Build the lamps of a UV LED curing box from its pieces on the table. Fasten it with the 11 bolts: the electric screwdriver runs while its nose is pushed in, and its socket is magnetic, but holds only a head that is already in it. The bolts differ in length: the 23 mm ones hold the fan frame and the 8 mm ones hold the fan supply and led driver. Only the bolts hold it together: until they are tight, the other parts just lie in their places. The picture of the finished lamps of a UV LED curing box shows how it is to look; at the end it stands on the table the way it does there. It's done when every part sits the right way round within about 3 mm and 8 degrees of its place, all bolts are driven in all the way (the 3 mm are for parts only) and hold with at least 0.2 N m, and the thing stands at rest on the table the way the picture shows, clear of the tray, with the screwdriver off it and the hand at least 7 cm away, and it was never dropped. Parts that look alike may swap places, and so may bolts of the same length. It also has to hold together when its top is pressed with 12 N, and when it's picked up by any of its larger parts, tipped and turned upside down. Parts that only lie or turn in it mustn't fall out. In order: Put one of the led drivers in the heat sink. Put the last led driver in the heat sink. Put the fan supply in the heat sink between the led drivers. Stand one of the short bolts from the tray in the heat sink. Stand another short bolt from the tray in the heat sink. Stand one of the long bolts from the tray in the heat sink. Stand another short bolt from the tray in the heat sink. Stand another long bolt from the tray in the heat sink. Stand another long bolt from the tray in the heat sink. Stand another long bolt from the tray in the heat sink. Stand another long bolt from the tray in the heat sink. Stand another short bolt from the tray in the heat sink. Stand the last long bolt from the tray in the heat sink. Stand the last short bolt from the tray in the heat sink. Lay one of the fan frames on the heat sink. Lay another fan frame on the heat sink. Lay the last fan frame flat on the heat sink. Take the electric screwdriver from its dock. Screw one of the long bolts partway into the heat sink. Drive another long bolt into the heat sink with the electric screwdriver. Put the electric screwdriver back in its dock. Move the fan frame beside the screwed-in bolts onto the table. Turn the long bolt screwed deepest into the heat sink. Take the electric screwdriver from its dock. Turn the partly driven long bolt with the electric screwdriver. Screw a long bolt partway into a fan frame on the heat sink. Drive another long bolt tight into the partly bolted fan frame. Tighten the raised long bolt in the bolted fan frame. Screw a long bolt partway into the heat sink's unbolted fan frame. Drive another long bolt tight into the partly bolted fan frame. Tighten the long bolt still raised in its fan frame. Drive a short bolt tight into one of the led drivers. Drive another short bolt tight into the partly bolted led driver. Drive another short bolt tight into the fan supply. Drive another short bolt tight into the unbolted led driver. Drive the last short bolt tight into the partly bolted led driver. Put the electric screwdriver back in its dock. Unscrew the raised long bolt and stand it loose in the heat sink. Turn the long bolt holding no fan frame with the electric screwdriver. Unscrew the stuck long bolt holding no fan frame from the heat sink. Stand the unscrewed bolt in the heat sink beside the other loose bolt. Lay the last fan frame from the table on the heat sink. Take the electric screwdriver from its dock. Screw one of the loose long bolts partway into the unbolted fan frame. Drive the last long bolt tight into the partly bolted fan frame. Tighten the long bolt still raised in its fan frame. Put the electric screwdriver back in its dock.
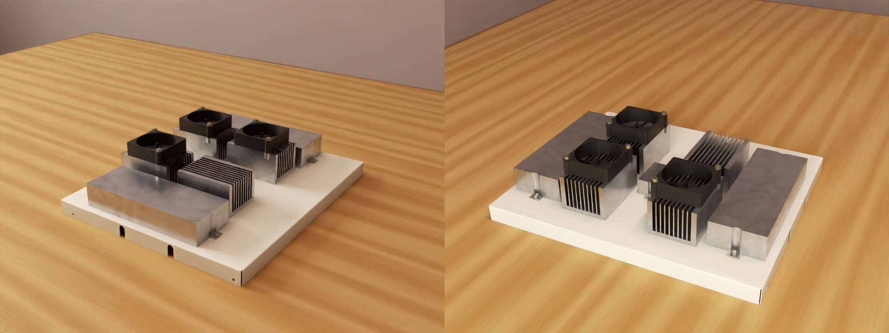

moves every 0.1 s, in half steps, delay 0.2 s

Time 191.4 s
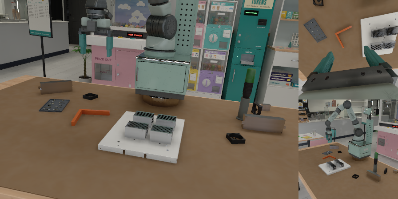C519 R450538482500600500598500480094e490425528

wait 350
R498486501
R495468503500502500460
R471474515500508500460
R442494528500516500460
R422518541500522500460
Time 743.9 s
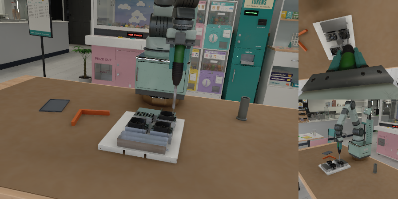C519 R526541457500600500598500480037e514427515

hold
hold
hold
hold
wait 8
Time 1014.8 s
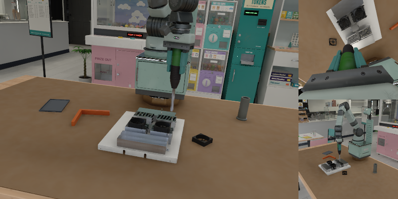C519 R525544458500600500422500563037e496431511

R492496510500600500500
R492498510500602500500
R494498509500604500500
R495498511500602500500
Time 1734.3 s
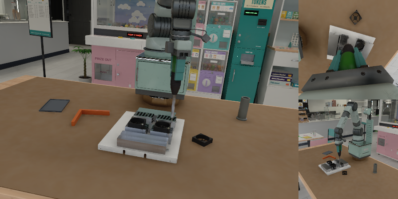C519 R526549457501600500523500403037e525430511

hold
R500498500501494502500
R500500500501490502500
R500500500500484500500
R500500500500482500500
R500496500501482502500
R500498500500488500500
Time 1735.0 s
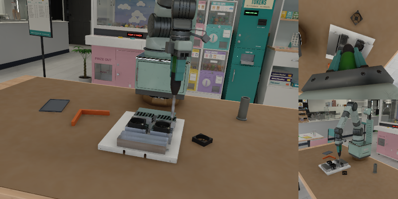C519 R526550457501600500531499405037e525430511

R498500501500494500500
hold
hold
R500500500
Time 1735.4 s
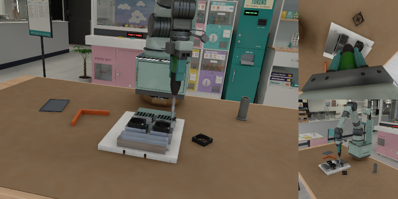C519 R526550457501600500538499408037e524430511

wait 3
R500498500
R500492500
R500486500
R499478498
R499476498
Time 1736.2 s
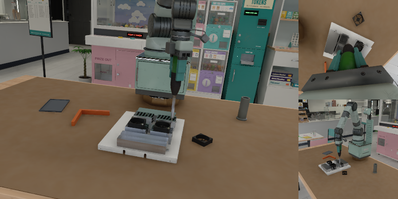C519 R526549457500600500538499408037e525429512

R499478498
R500482500
R500488500
hold
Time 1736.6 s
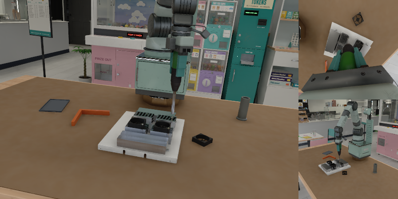C519 R526545456500600500538500408037e524428514

hold
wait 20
R500502500
R498506501
R498508501
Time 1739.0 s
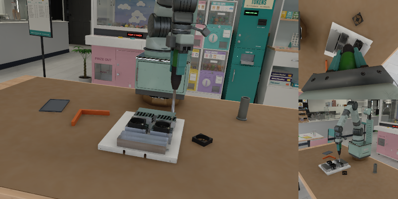C519 R526544456500600500538500408037e524428514

R500508500
R501508502500502500500
R501508502
R501508502
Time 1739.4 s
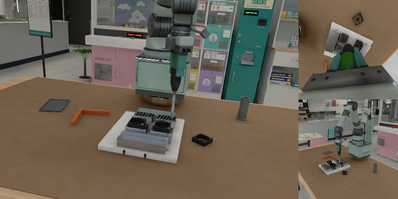C519 R526546457500600500538500408037e524429513

R502508499
R502508499
R502506499
R500508500
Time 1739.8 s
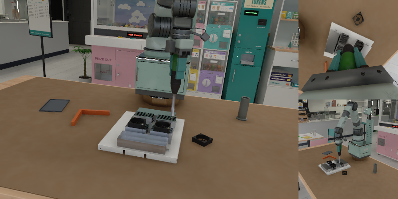C519 R526549457500600500537500407037e525430511

R500508500
R500496500
hold
hold
